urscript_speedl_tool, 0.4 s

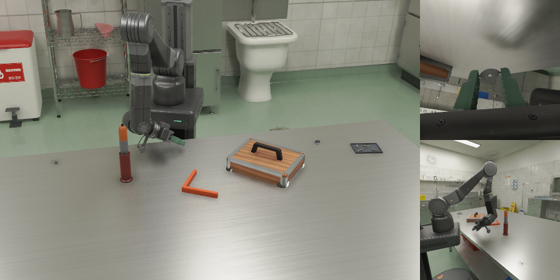R -108 968 1807, 77 55 32, -53 27 80, 27. Base. Camera 1005, 1 47 88, 100 -1 0

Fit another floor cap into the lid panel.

speedl(in_tool([-0.002, -0.018, 0.007, -0.15, 0.04, -0.65]), a=5)
rq_move(198)
set_base([0.000, 0.000, 0.000])
